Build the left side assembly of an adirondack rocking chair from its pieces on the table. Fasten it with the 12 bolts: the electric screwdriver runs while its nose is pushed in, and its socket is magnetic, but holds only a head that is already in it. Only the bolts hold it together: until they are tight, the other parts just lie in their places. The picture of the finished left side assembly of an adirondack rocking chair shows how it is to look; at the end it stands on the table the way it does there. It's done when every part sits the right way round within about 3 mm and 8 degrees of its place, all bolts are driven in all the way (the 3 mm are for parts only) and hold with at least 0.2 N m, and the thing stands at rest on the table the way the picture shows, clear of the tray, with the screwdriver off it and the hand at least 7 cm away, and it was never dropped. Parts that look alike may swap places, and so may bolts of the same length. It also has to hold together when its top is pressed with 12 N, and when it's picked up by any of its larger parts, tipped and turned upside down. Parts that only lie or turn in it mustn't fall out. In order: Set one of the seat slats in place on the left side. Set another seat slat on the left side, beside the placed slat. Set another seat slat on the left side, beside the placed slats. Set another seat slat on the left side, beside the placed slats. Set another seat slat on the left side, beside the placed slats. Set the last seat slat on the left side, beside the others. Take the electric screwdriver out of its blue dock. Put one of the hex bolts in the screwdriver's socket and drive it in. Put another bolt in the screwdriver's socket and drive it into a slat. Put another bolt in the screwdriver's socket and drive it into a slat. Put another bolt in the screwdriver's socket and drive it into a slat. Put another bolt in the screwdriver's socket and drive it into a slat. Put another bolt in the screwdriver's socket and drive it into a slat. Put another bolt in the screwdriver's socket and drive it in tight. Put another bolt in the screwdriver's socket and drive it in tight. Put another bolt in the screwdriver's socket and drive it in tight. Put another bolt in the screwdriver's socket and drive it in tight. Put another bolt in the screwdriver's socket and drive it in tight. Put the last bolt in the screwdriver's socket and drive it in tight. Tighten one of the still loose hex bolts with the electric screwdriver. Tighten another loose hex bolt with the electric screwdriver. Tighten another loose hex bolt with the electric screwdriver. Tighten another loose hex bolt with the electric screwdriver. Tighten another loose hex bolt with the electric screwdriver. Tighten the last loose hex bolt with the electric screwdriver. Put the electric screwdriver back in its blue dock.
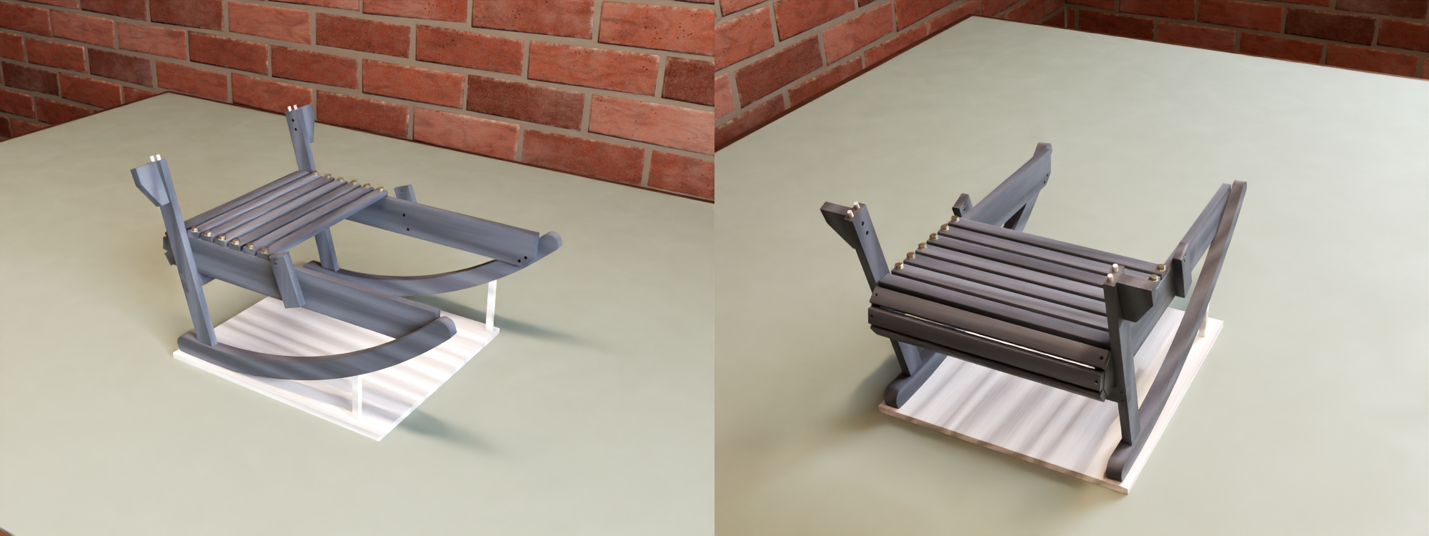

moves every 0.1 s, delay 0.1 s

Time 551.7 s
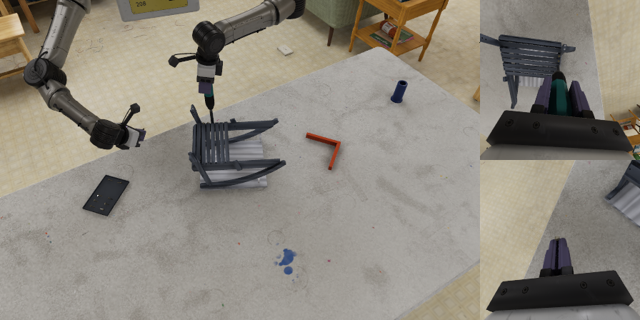C550 R411739481537569563585501448002e336694507 L470695488484599501502499600030e540648541

hold
hold
hold
hold
hold
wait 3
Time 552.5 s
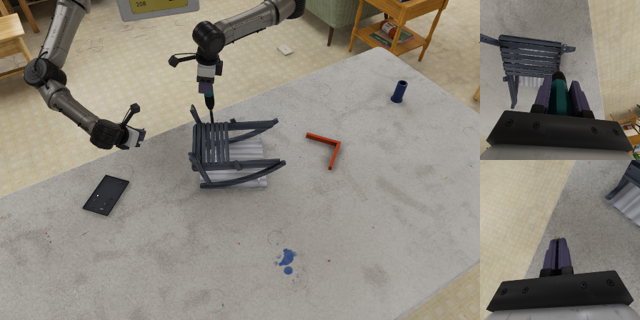C550 R411739481537569563585501448002e336694507 L470695488484599501502499600030e540648541

hold
hold
hold
hold
hold
hold
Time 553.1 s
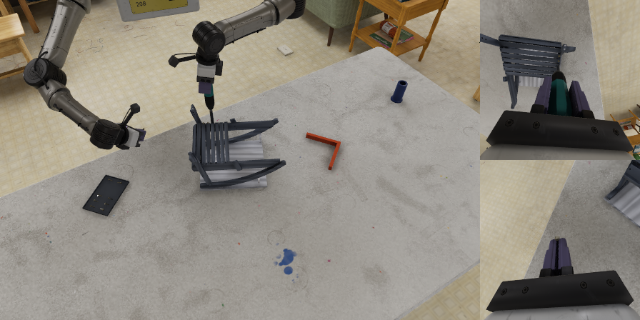C550 R411739481537569563585501448002e336694507 L470695488484599501502499600030e540648541

hold
hold
hold
hold
hold
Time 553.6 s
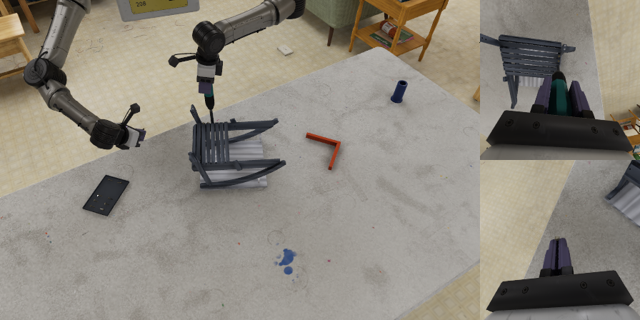C550 R411739481537569563585501448002e336694507 L470695488484599501502499600030e540648541

hold
hold
hold
hold
hold
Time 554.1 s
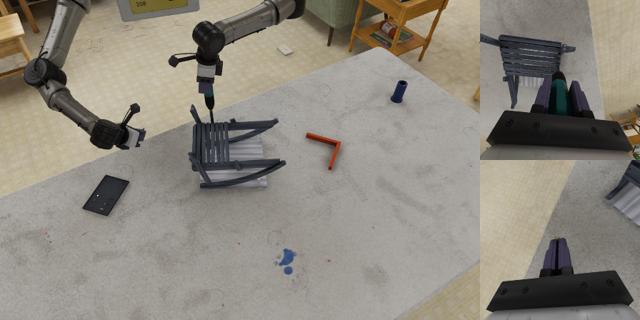C550 R411739481537569563585501448002e336694507 L470695488484599501502499600030e540648541

hold
hold
hold
hold
hold
hold
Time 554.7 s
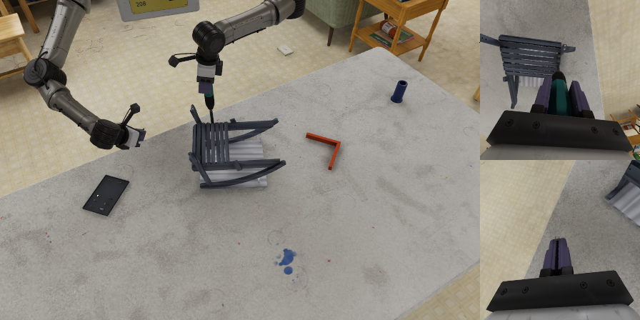C550 R411739481537569563585501448002e336694507 L470695488484599501502499600030e540648541

hold
hold
hold
hold
L500501501499500500500
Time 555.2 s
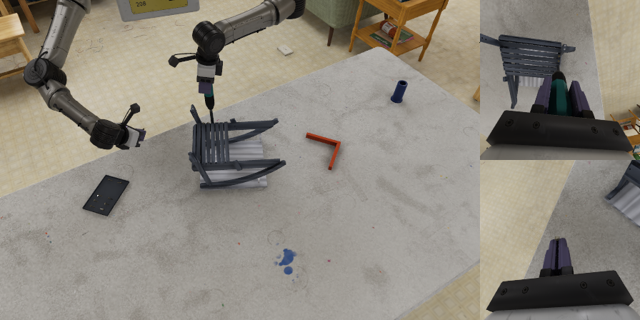C550 R411739481537569563585501448002e336694507 L470695488484599501502499600030e540648541

L500500502
L499500504497500500500
L498501507494500499500
L498501510492500499500
L498501512491500498500
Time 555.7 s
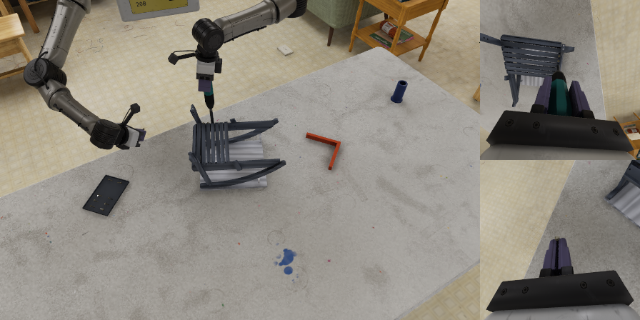C550 R411739481537568563585501448002e336694507 L470695491485599494502507600030e542647543

L498502512490500498500
L499502512491500498500
L499502512491500498500
L498503513490500498500
L498504513490500498500
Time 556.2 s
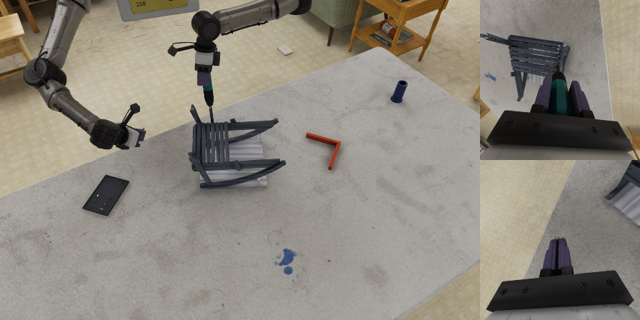C550 R411739481537569563585501448002e336694507 L469696498488596475502525597030e546648547

L498504512490500498500
L499505511491500498500
L499505510491499498500
L499505510491499498500
L499505510491500498500
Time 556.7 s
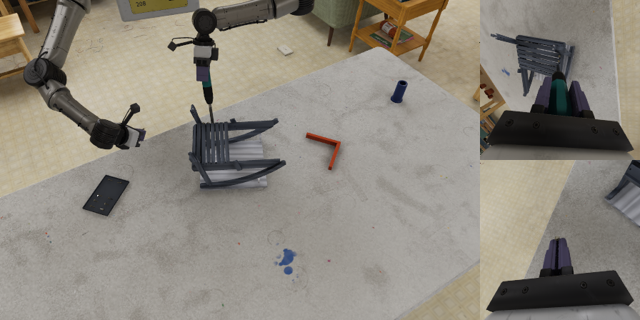C550 R411739481537568563585501448002e336694507 L467698505491590458503542591030e549650550

L499504508493500499500
L500503505495500499500e500501501
Re500500500 L500501502497500499500
R500500499 L500499500
L499495501
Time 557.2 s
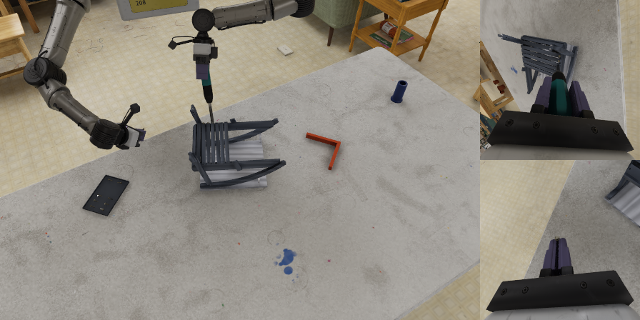C550 R411739481537568563585501448002e336694507 L467699508493587451504550587030e549652550

L497492500
L494488499
L491485499e493488492
L492487498
L494491498
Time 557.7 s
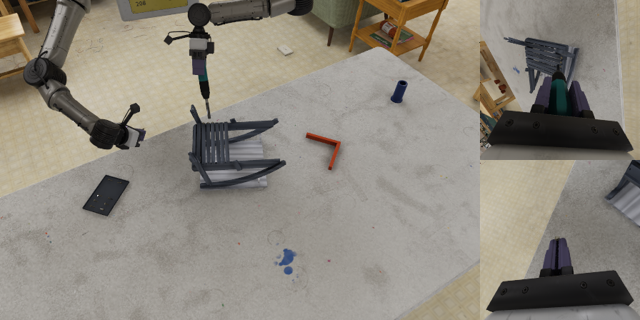C550 R411739481537569563585501448002e336693507 L464694508493587451504550587030e546648547

L497495499
hold
hold
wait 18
L498496497
L495493493500501500500
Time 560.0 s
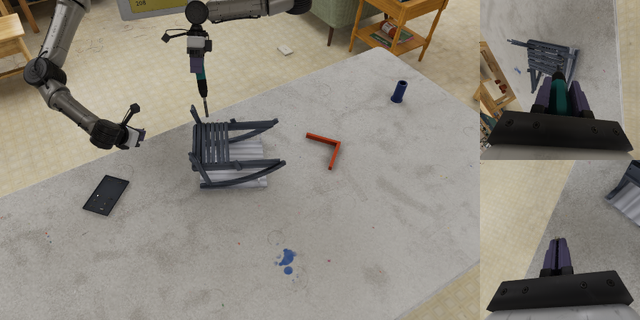C550 R411739481537569563585501448002e336693507 L463693507493587451504550587030e546647547

L490489487500503500500
L486484481500504500500
L482480476501506500500
L478479472501507500500
L472480469501509500500
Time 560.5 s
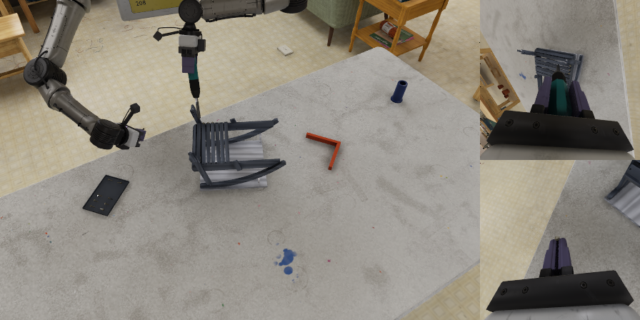C550 R411739481537569563585501448002e336693507 L455685498489588453511548587030e538642540

L467482469502510500500
L465485475502511501500e470490481
L465488484502513501500
L467494497502514501500
L468500509502513501500
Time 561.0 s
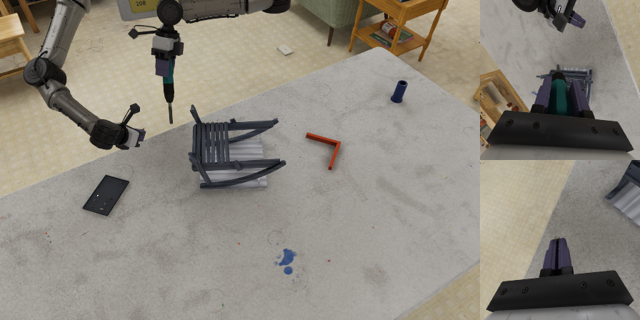C550 R411739481537569563585501448002e336694507 L439678485480589460526544586030e525638531

L472507520502512502500
L477514526502512502500
L482519527502510502500
L485521524501508502500
L489520518501506501500
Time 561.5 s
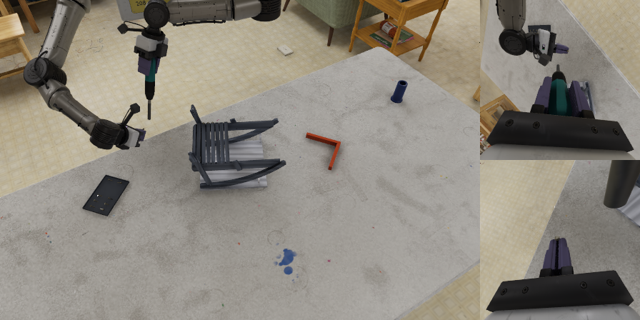C550 R411739481537569563585501448002e336694507 L424684497468590470545542579030e518645527

L492519513501504501500
L494515506
L496510502500501500500
L499504499
hold
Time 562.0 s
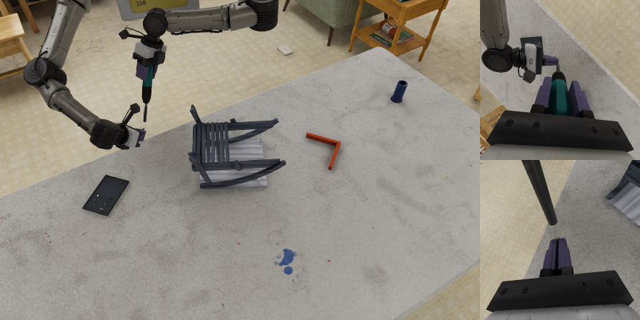C550 R411739481537569563585501448002e336694507 L420693502466590473549541577030e517650526

hold
L500499500
hold
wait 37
L499501499
L498504498
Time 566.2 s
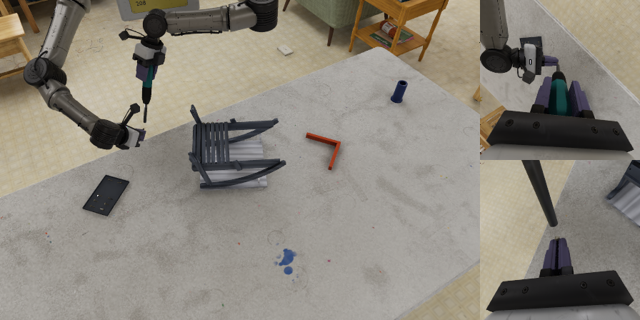C550 R411739481537569563585501448002e336694507 L420693501466590473549541577030e517650526

L497507497
L496508496
L497508496
R500499499 L498506497
L499503498
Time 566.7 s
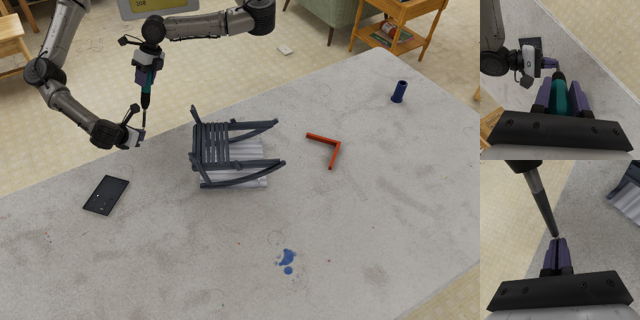C550 R411739481537569563585501448002e336693507 L418698499466590473549541577030e515653526

L499501498
hold
L500500500
L500500500
L500500499
hold
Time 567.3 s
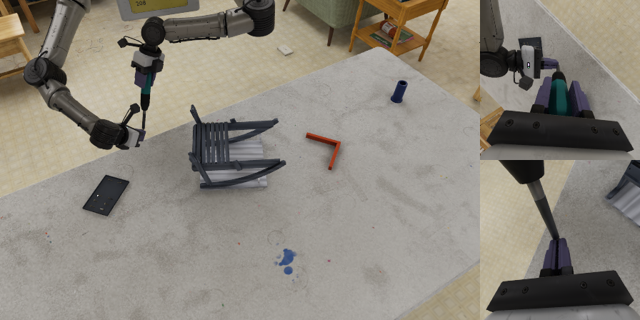C550 R411739481537569562585501448002e336693507 L418698499466590473549541577030e514653526

L500500498
hold
hold
L500501500
hold
hold
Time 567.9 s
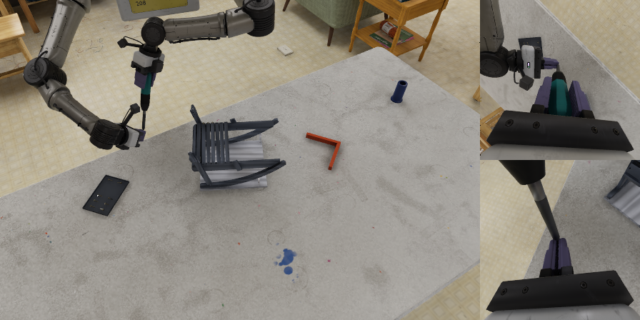C550 R411739481537569562585501448002e336693507 L418698499466590473549541577030e514653526

hold
hold
hold
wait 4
L499500500
hold
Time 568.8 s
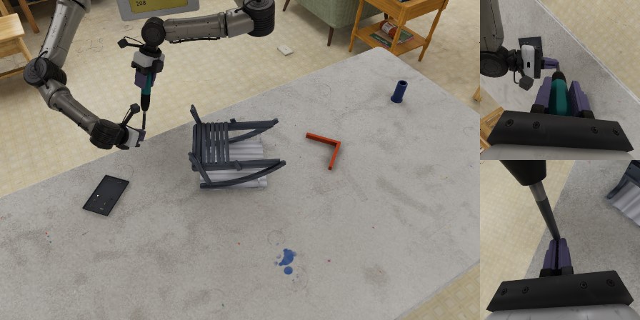C550 R411739481537569562585501448002e336693507 L418698499466590473549541577030e514653526

hold
R500499500
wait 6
L500500499500499501500
L500500499501497502500
L500499500501497502500
hold
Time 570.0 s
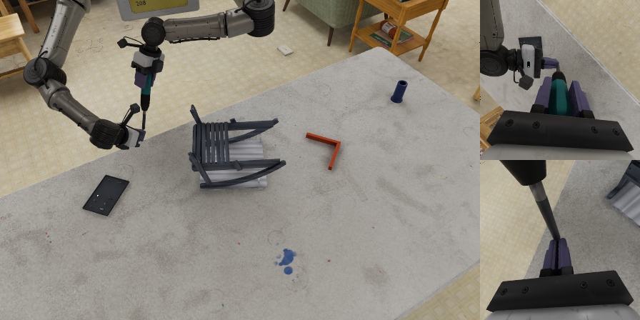C550 R411739481537569562585501448002e336693507 L418698499466590473547541578030e514653526

L499500500500502500500
L500500500499506498500
L500500500498507498500
L500501500498506498500
L500500500499504499500
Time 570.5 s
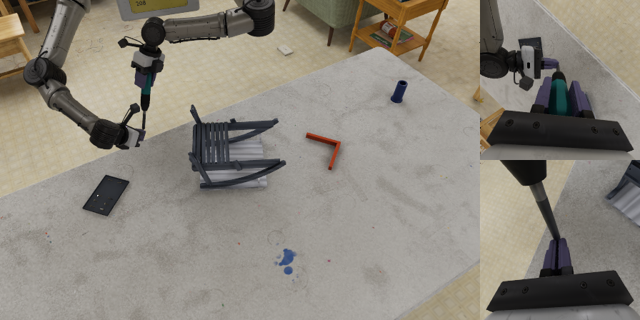C550 R411739481537569563586501448002e336693507 L418699499466590473551542575030e514653526

hold
L500499500
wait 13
R500501500500500500514
hold
hold
hold
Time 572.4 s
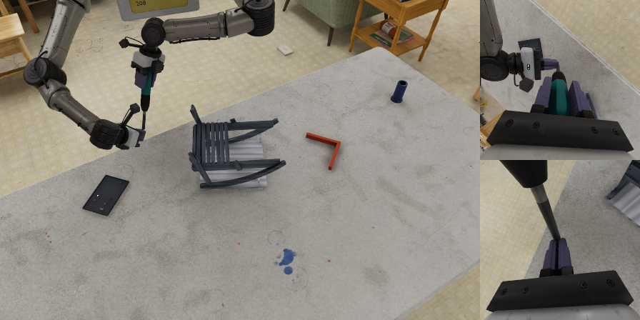C550 R411739481537568563586501448002e336693507 L418699499466590474554541573030e514653525

hold
hold
hold
hold
L500499500
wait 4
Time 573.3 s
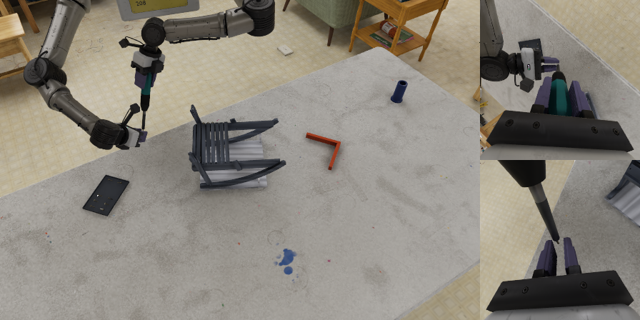C550 R411739481537568563586501448016e336694507 L418699499466590474554542573030e514653526

hold
hold
hold
hold
hold
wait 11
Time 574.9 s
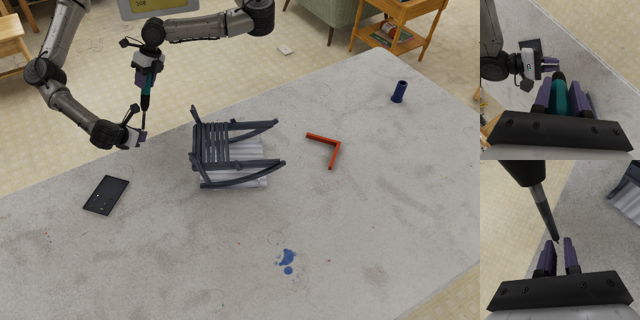C550 R411739481537569563586501448016e336694507 L418699499466590474554542573030e514653526

hold
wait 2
R500499499 L500498500
R498498498 L501497501
R496497494500501501500 L503494502
R493496490499503502497 L504491502
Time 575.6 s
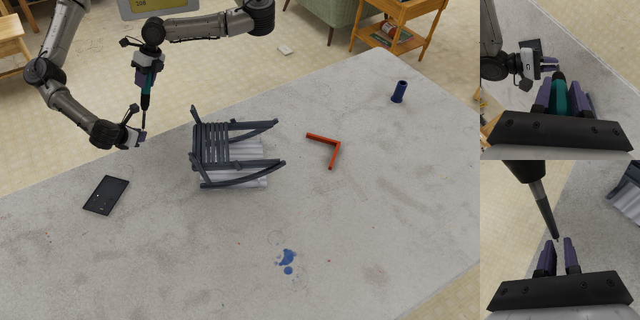C550 R410738480537569562585501448016e336693507 L419698500466590474554541573030e515652526

R491496485498506504500 L509488501502498499500
R488499481496509508500 L515486500504495499500
R486503479494514512500 L523485497505492499500e516487507
R485507478492519516497 L532486493507490499500
R484510478491522519497 L538486490508488498500
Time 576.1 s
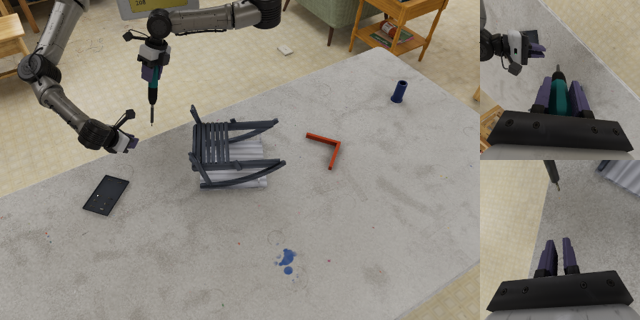C550 R404738471537578550574509433011e333689506 L427691499470593477548535580030e519648528

R484513479490524521497 L542488489509486498500
R484513479489525522500 L544488488510486498500
R483514479489526522500 L545488488510486498500
R482513479489526521500 L545487488510486497500
R482512479489525521500 L545488487510486497500
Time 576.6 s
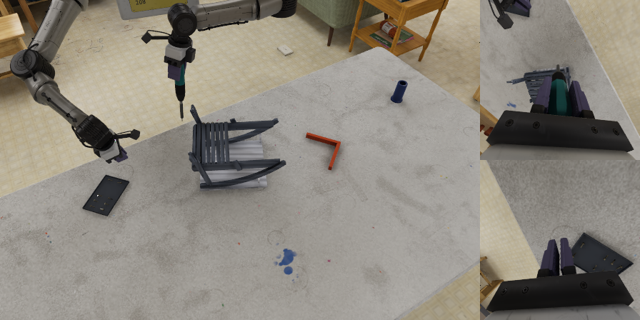C550 R394746458515597517524513404007e330684505 L453684492479597490524515596030e534643537

R483514481491523520500 L544492486509487498500
R486516483492520517500 L541498487508488498500
R489517487493516514500 L533503490506490498500
R492517491495512511500 L524507493505493499500
R494515494497508507500 L514509495503496499500
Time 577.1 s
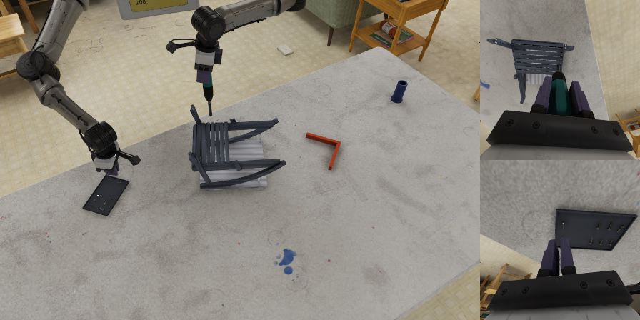C550 R387755450488599502487501401007e336686503 L472684486482598500504500600030e541643542

R497513497 L507509497501498499500
R499508499499501501500e501503498 L502506499
R500503500 Le500498500
Re498500499
Le499496500
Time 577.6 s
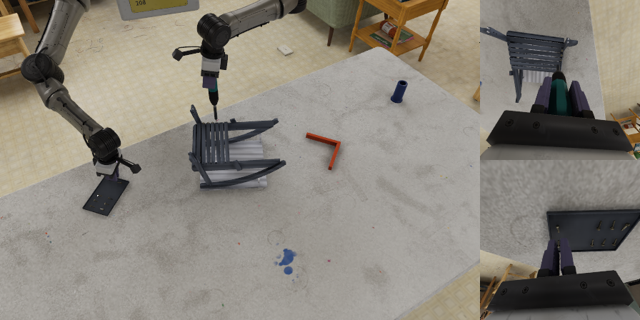C550 R386758449486599501484499401007e338686503 L474687486483599501502500600030e541644542

hold
hold
hold
hold
hold
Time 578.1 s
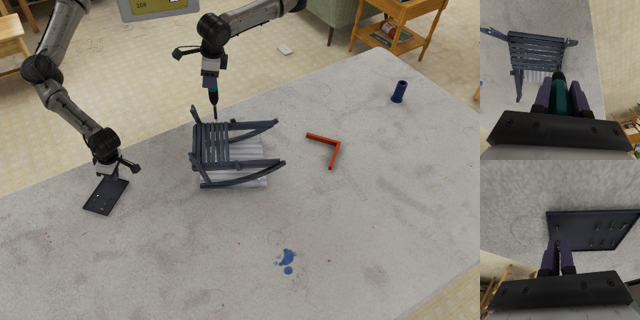C550 R386758449486599501484499401007e337688502 L474687486483599501502499600030e541643542

hold
hold
R500500500
hold
hold
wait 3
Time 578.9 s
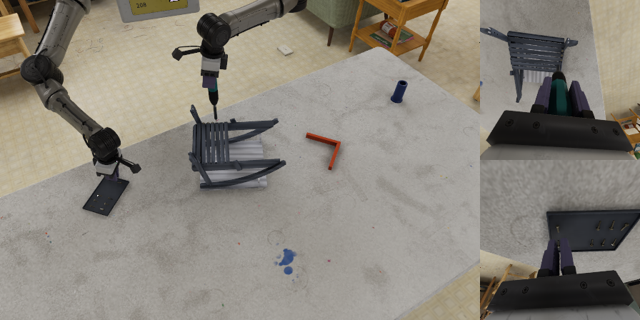C550 R386758449486599501484499401007e337688503 L474687486483599501502499600030e541643542

hold
hold
hold
hold
hold
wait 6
